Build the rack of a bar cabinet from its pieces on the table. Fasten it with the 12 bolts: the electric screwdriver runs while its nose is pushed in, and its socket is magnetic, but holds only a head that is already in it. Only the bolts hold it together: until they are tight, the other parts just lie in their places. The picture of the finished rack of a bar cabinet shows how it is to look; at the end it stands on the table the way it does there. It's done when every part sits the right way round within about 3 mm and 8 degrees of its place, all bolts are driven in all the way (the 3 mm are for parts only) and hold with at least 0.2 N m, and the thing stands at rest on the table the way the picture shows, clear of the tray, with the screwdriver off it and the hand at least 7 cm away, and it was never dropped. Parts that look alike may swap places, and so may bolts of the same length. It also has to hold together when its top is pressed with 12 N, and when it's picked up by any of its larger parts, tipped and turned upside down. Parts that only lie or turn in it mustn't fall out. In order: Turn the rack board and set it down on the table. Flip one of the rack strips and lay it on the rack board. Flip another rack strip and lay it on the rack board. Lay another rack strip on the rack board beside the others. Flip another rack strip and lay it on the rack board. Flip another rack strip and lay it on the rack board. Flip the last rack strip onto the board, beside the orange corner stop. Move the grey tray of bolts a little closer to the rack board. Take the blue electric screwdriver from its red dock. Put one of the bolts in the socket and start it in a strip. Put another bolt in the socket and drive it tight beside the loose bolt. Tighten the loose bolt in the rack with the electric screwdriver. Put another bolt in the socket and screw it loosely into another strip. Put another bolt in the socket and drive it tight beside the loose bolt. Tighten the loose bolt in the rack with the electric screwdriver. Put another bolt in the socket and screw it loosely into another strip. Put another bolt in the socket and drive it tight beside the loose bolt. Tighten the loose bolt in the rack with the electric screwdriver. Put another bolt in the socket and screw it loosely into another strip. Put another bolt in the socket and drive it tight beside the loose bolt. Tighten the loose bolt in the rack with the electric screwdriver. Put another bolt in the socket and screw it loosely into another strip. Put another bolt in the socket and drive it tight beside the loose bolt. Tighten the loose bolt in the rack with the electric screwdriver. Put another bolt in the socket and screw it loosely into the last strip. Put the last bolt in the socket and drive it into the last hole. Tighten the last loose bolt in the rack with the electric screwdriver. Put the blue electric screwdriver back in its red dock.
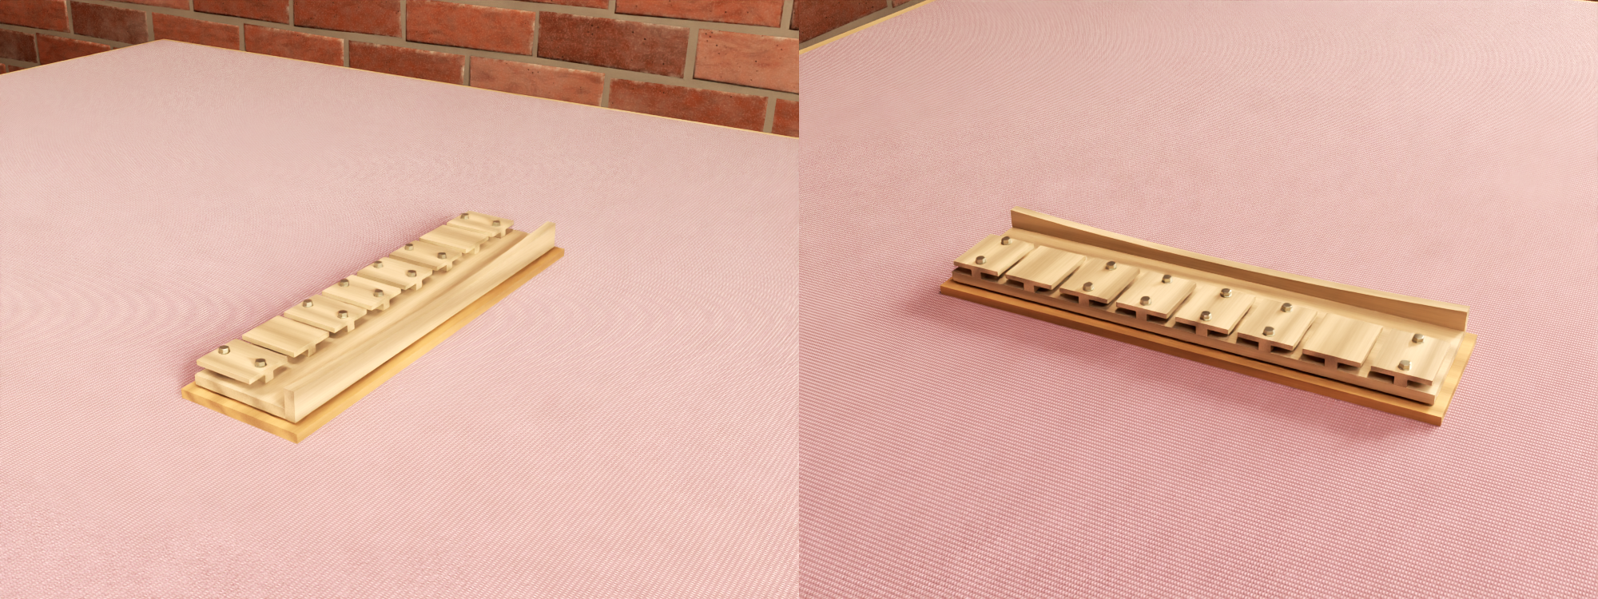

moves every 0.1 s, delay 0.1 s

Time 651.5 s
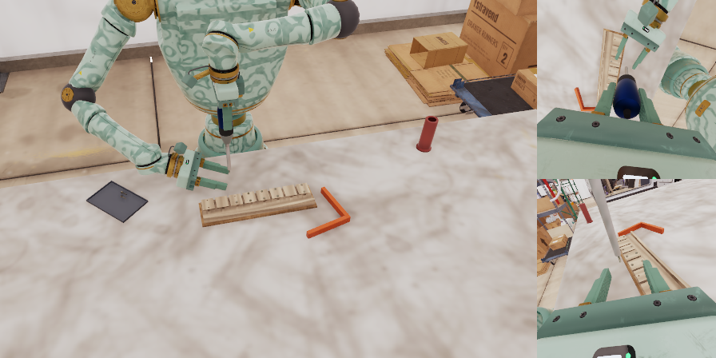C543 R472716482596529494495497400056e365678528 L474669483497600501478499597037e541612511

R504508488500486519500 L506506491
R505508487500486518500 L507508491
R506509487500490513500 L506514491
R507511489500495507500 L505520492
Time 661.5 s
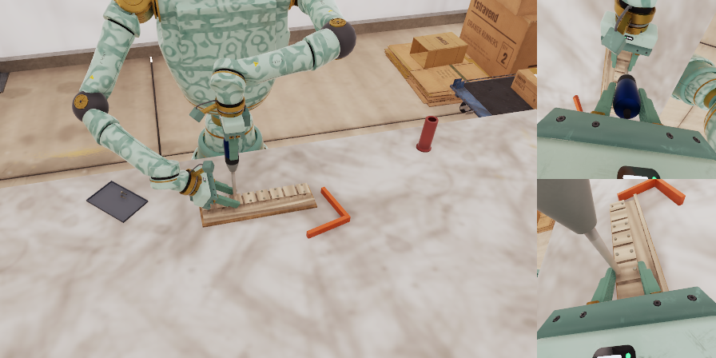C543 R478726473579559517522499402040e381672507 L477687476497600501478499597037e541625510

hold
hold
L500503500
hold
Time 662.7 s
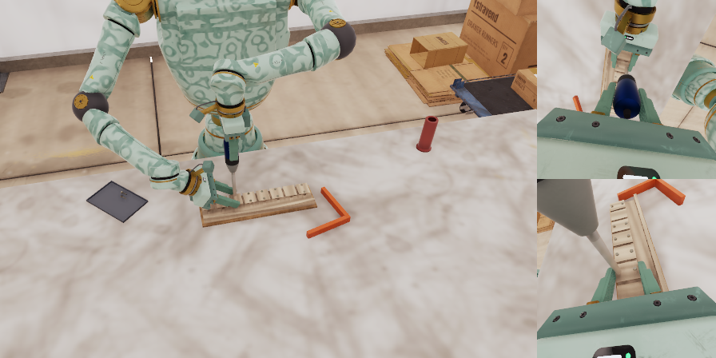C543 R478726473579559517522499402040e381672507 L477688477497600501478499597037e541626510

L500504501
hold
L500503500
hold
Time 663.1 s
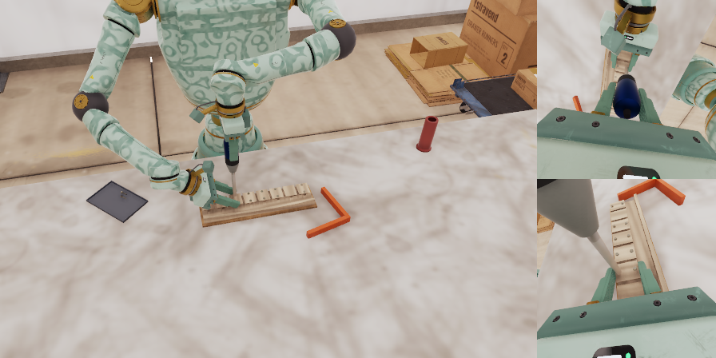C543 R478726474579559517522499402040e381672507 L477688477497600500478499597037e541626510

hold
hold
L500504501
hold
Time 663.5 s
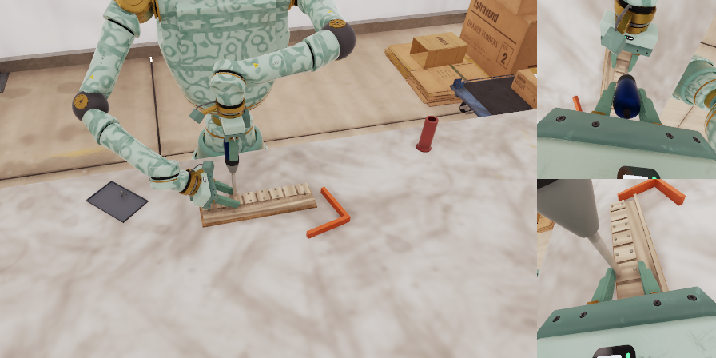C543 R478726473579559517522499402040e381672507 L477688476497600501478499597037e541626510

L500503500
hold
L500503500
hold
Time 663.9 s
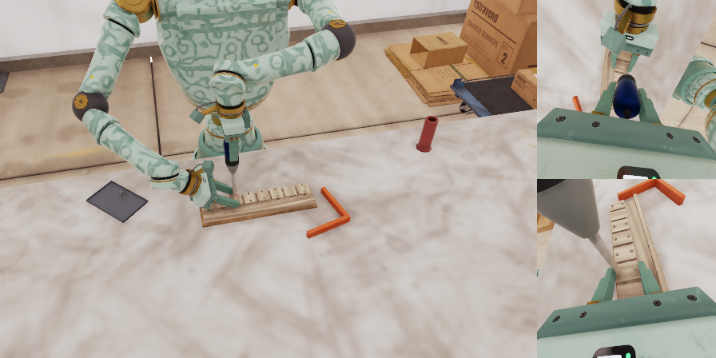C543 R478726473579559517522499402040e381672507 L477688476497600501478499597037e541626510

L500504501
hold
hold
R500499500
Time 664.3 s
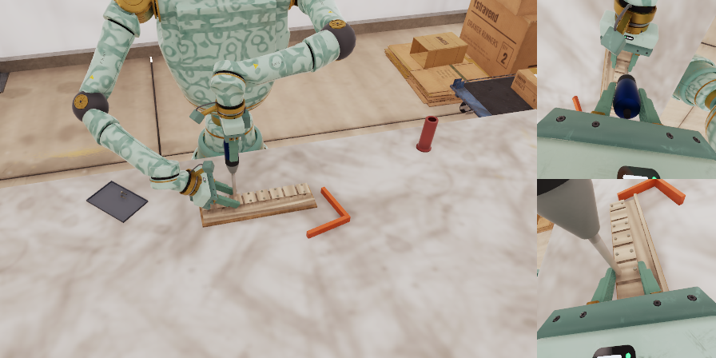C543 R478727474579559517522499402040e381672507 L477689477497600500478499597037e541626511

hold
hold
hold
hold
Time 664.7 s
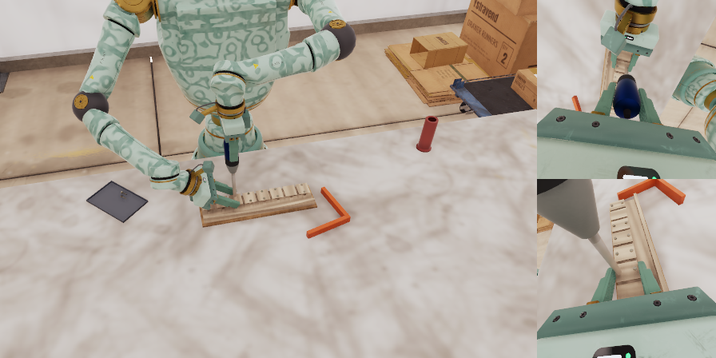C543 R478727473579559517522499402040e381672507 L477689477497600500477499597037e541626511

hold
hold
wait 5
L501500500
L501495500
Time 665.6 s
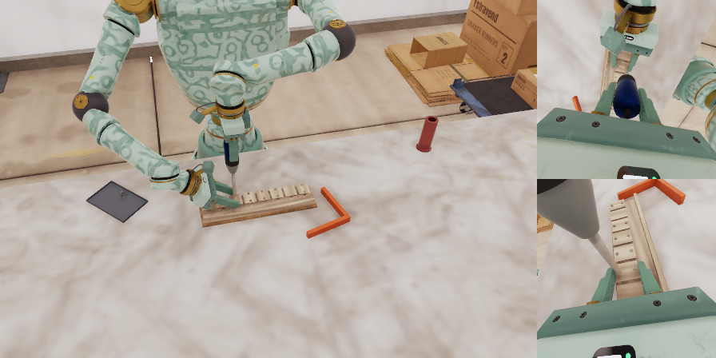C543 R478727473579559517522499402040e381672507 L477689477497600501478499597037e541626511

L501492500
L501491499
L501490495
L502494489
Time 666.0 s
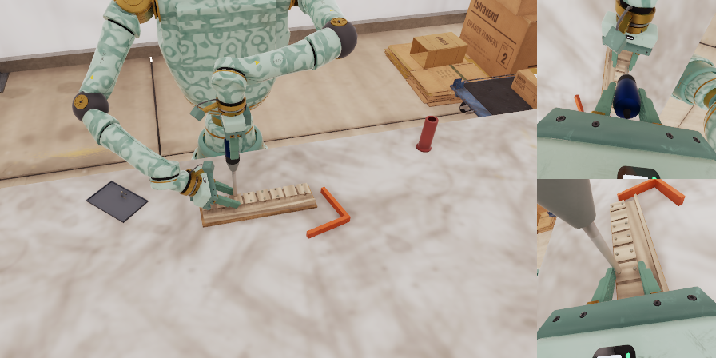C543 R478726473579559517522499402040e381672507 L477686476497600501478499597037e541625511

L503498486
L503500487
L502499492
L501499497
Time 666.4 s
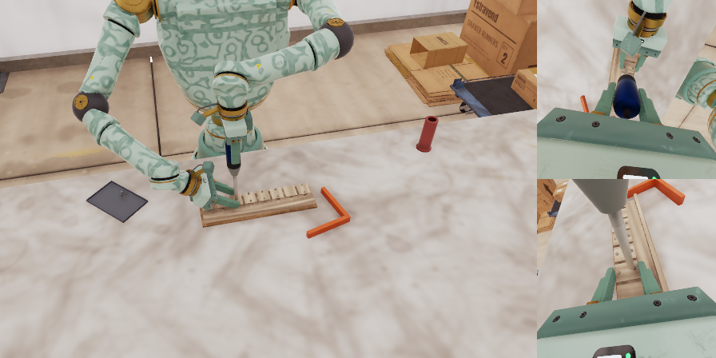C543 R478727473579559517522500402040e381672507 L478686470497600501478499597037e540625510

hold
hold
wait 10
L500500501
L500501501
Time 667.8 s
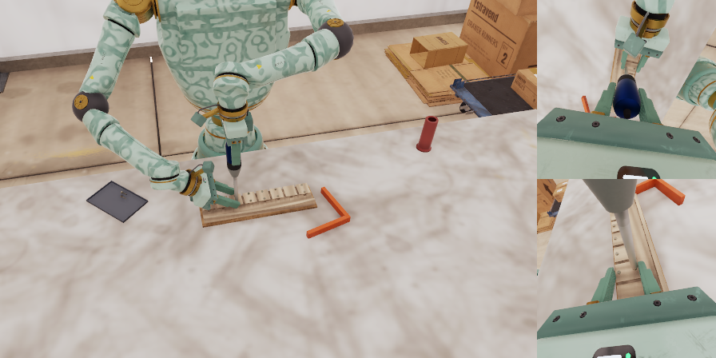C543 R478727473579559517522499402040e381672507 L478686470497600500478499597037e539625510

L500503501
L500503501
L500503501
L500504501
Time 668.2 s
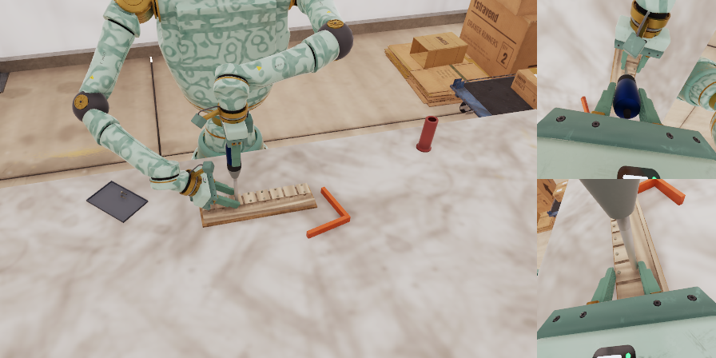C543 R478727473579559517522499402040e381672507 L478687470497600500478499597037e539626510

hold
hold
hold
hold
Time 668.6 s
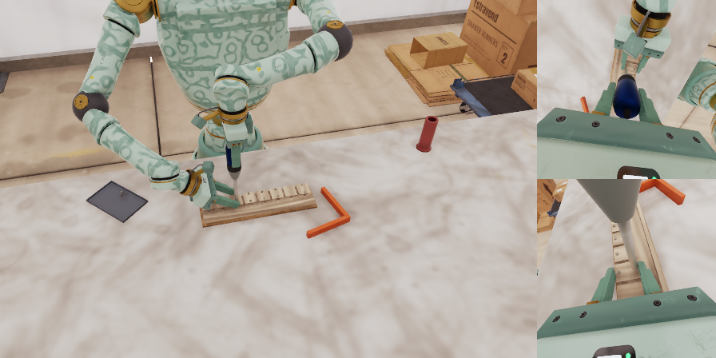C543 R478727473579559517522499402040e381672507 L478687470497600500478499597037e539626510

L500502501
hold
hold
L500502501
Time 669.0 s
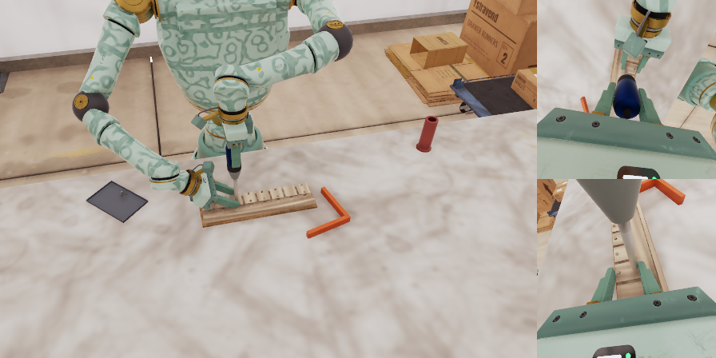C543 R478727473579559517522499402040e381672507 L478688470497600500478499597037e539626510

hold
hold
hold
hold
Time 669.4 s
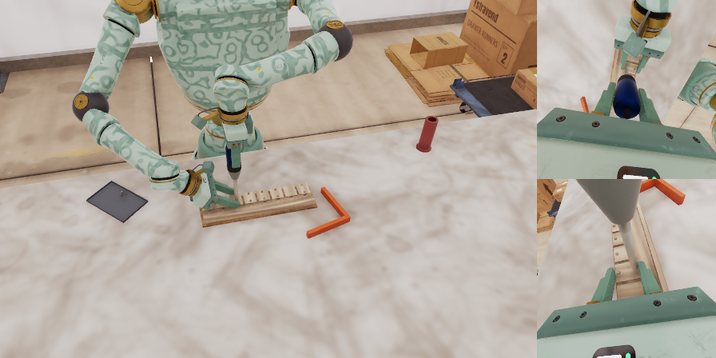C543 R478727473579559517522499402040e381672507 L478688470497600500477499597037e539626510

L500502501
hold
L500503501
hold
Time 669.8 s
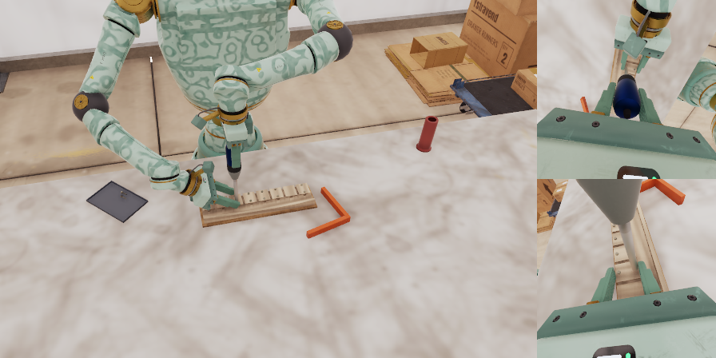C543 R478727473579559517522499402040e381672507 L478688470497600500477499597037e539627510

hold
hold
L500503500
hold
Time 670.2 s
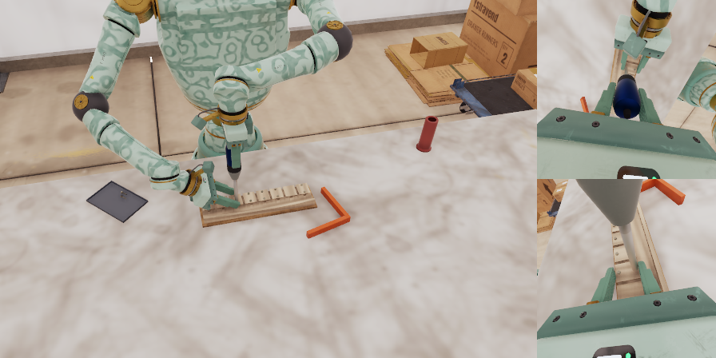C543 R478727473579559517522499402040e381672507 L478688470497600500477499597037e539627510

L500503501
hold
hold
hold
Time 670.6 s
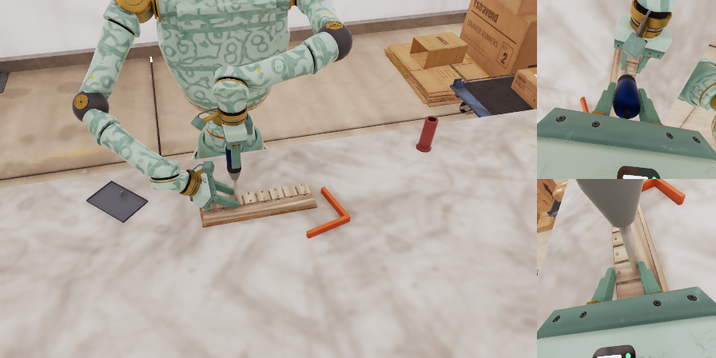C543 R478727473579559517522499402040e381672507 L478688470497600500478499597037e539627510

L500503501
hold
L500503501
hold
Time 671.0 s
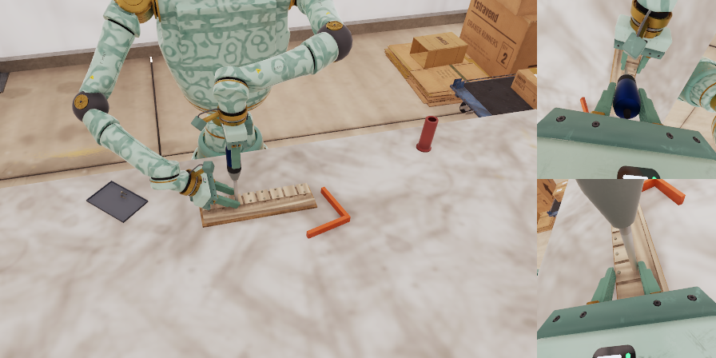C543 R478727473579559517522499402040e381672507 L478689470497600500477499597037e539627510

hold
L500503500
hold
L500503501
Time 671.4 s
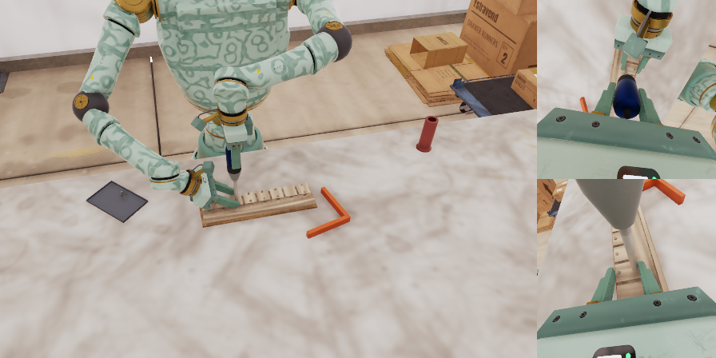C543 R478727473579559517522500402040e381672507 L478689470497600501477499597037e539627510

hold
hold
hold
hold
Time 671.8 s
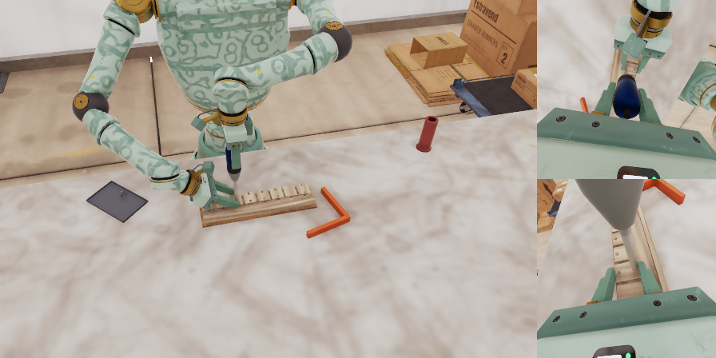C543 R478727473579559517522500402040e381672507 L478689470497600500477499597037e539627510

hold
hold
Le501508501
L500501501
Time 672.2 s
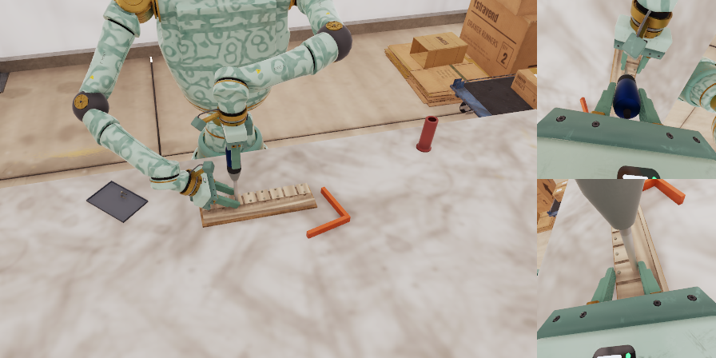C543 R478727473579559517522500402040e381672507 L478689470497600500477499597037e539627510

L501496501
L500492501
L500491501
L500487501
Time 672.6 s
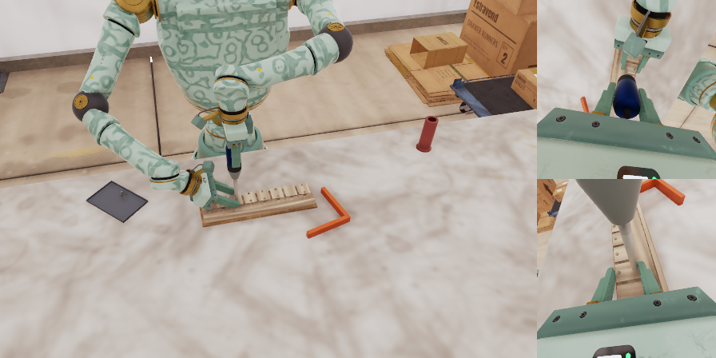C543 R478726473579559517522500402040e381672507 L478687470497600500478499597037e539628510

L500485501
L500485501
L500485501
R500500501500500500514 L500487501
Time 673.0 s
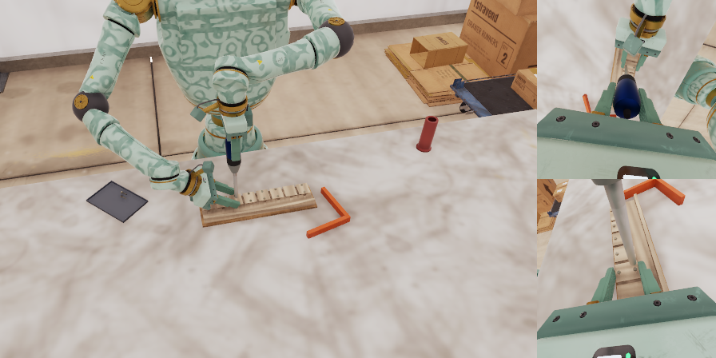C543 R478727473579559517522500402040e381672507 L479682470497600500478499597037e539624510

hold
hold
hold
hold
hold
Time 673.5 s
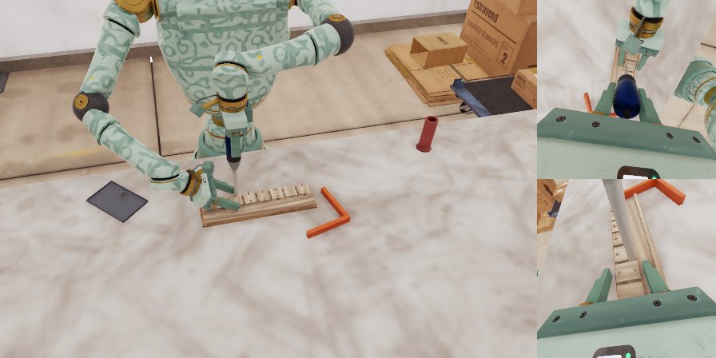C543 R478727473579559518522500402054e381672507 L479679470497600500478499597037e540623510

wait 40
R498495500
R495490499
R489487498
R483487497
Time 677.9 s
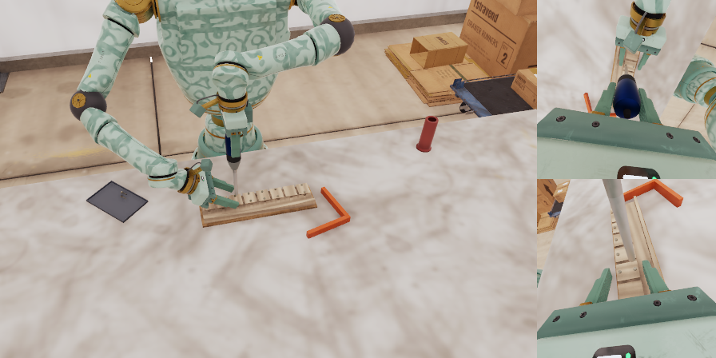C543 R476724473579559517522500402054e380671507 L479679470497600500478499597037e540623510

R473482495
R464477493500500500460
R458480495493494503460 L499498501
R456487498482486506480
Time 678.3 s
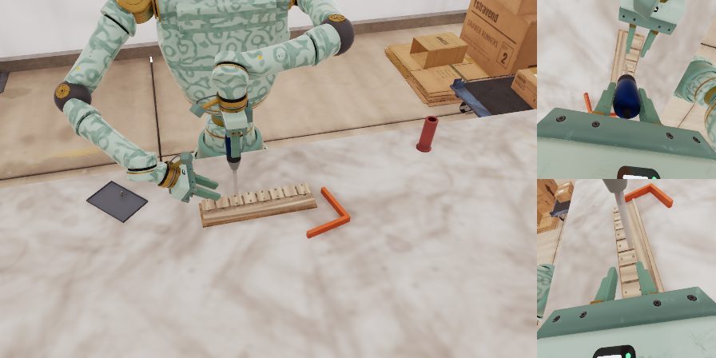C543 R463716470578560517522498403019e370666508 L478679470497600500478499597037e540623510

R456495502473478508500
R457502505468471511500
R456505506466465513500
R455506507468462514500
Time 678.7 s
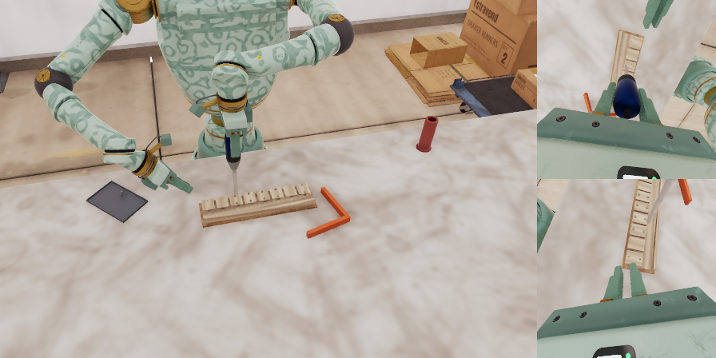C543 R447715471566574514551470419013e359658512 L478679470497600500478499597037e539623510

R455506507472461515500
R455505507474459516500
R455505506477457517500
R455505505481456518500
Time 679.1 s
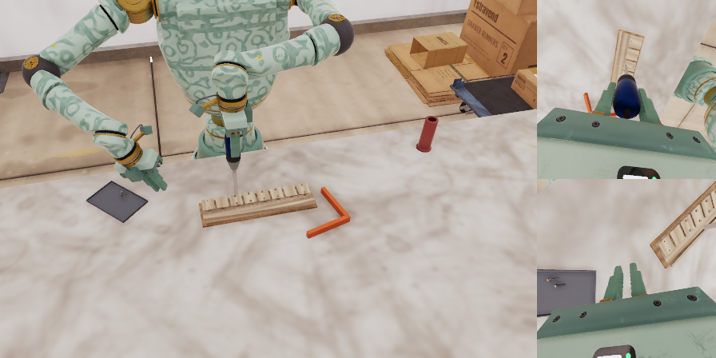C543 R425717473538592508592463486013e352652516 L478679470497600500478499597037e539623510

R454505504485454519500
R455505505488455519500
R462509505492464515500
R471516504496478510500
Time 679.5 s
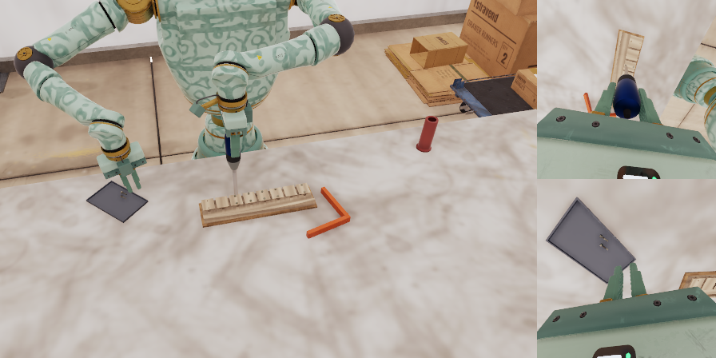C543 R406719475509600502585491552013e347647519 L478679470497600500478499597037e539623510

R482518503499489506500
R493514501
R499508500
hold
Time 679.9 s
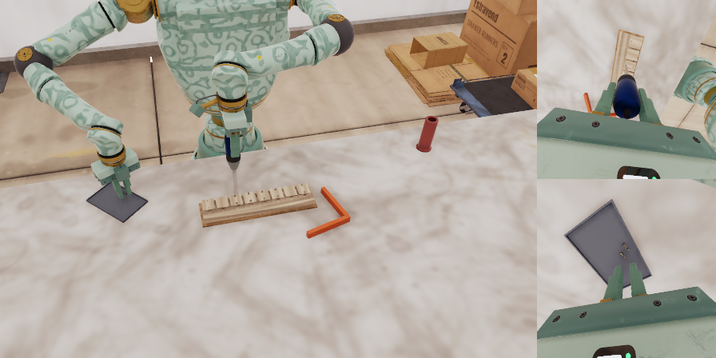C543 R400726476502600501577498564013e347648521 L478679470497600500478499597037e539623510

R500500501
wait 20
R500500501
R498503503
R495507505
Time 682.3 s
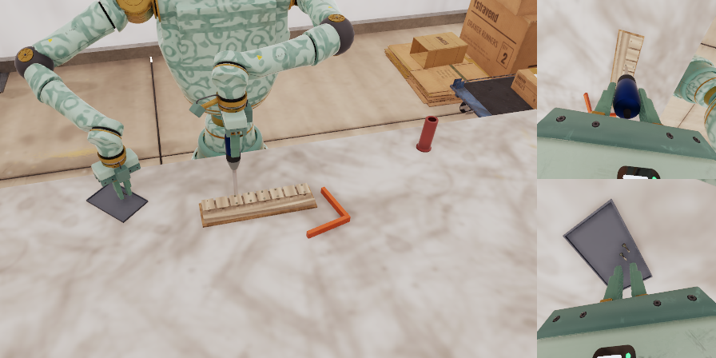C543 R400727476501600501577498564013e347648521 L478679470497600500478499597037e539623510

R495510505500501500500
R498510503
R500508501
R500505501
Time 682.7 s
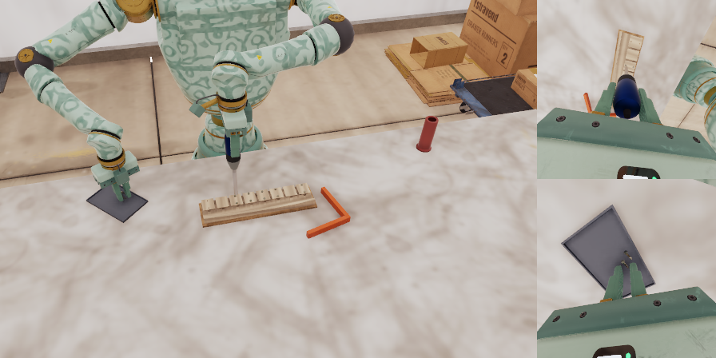C543 R398730477502600501578498563013e346649522 L478679470497600500478499597037e539623510

hold
hold
hold
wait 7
R500500500499500500494
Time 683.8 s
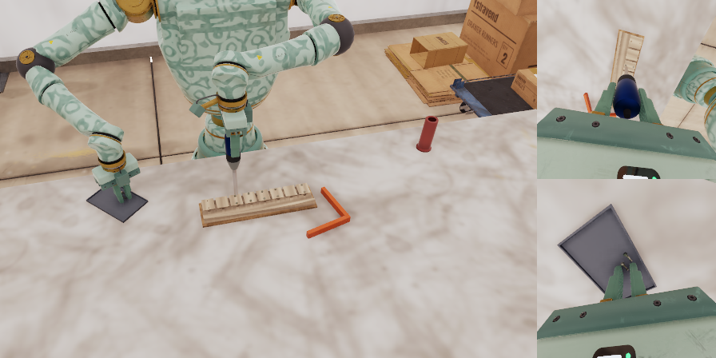C543 R398732477501600501578498563013e347650522 L478679470497600500478499597037e539623510

hold
R500499501500500500497
hold
hold
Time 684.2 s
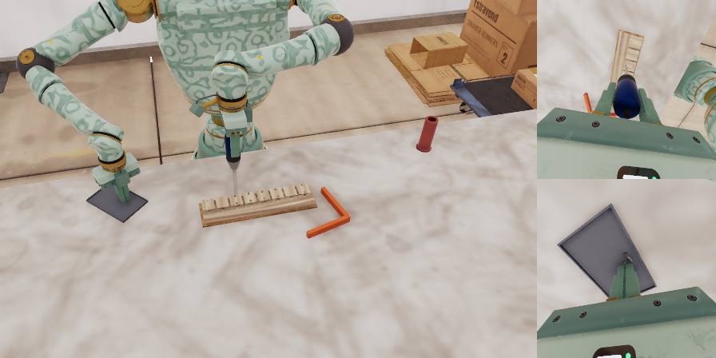C543 R398732477501600500578499563001e347650522 L478679470497600500478499597037e539623510

hold
hold
hold
hold
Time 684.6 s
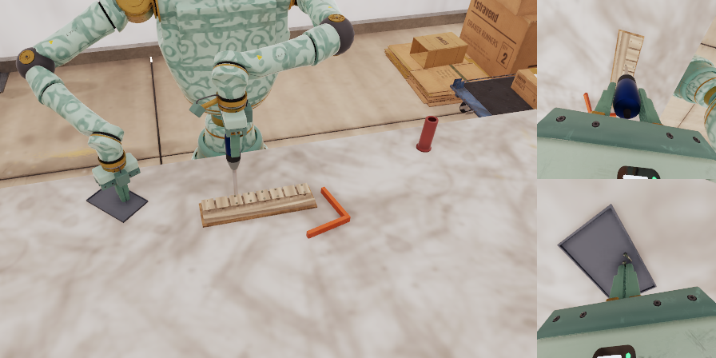C543 R398732477501600501578498563001e347650522 L478679470497600500478499597037e539623510

hold
hold
hold
hold
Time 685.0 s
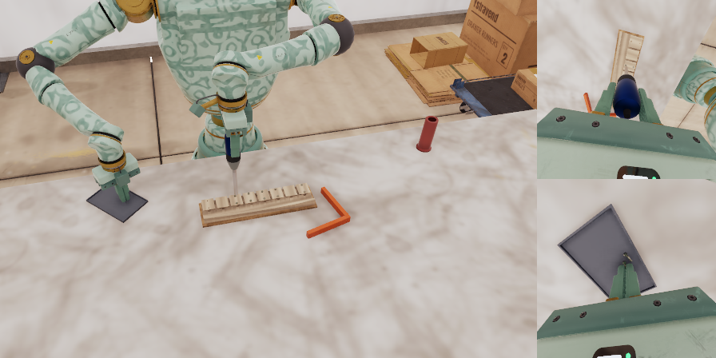C543 R398732477501600501578498563002e347650522 L478679470497600500478499597037e539623510

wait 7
L500498501
R500496500 L499495503
R499491501 L497491507
R499485501 L495486512
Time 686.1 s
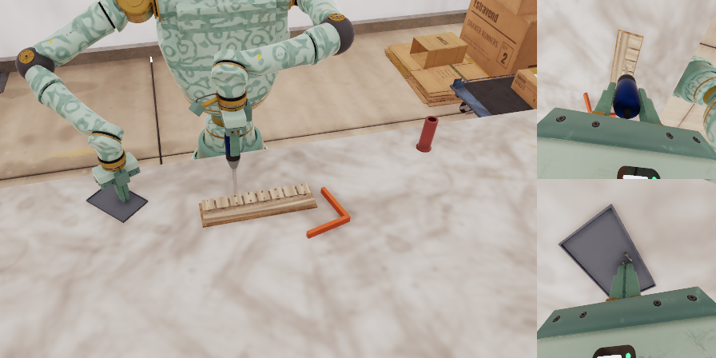C543 R398731477501600501578498563002e346649522 L478678471497600500477499597037e540622510

R501481502500501499500 L493482516
R507486502500507495500 L493480518
R515494503499516490500 L494481518
R524497505500527484500 L493481518
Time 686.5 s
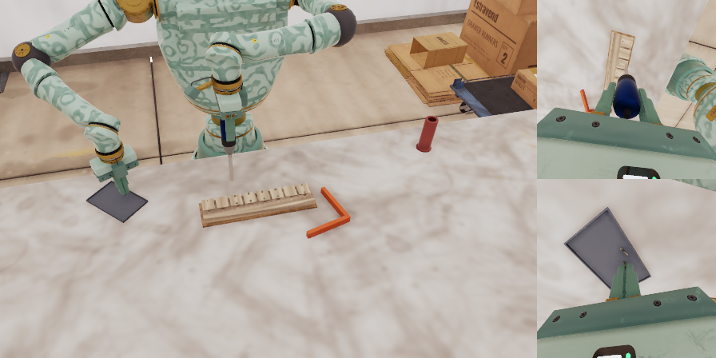C543 R399725478505600500580496559002e345646523 L475672476497600500478499597037e540617511

R531496506502535478500 L492481518
R534494507504538474500 L491482518
R535493508507538472500 L492484518
R534492508511537472500 L494493515
